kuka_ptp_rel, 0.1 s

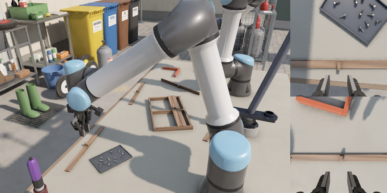R joints -58 -9 133 124 90 -75, 365 -649 880, 0 2 -100, 29 -96 -2, 30. L joints -8 20 105 125 90 -3, 638 362 854, 0 0 -100, -9 100 0, 30. Camera 72 1046 1454, 34 -82 -47, -93 -38 -2

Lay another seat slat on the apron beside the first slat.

R: PTP_REL {A1 -0.05, A2 0.65, A3 0.52, A4 1.20, A5 0.01, A6 -0.05}
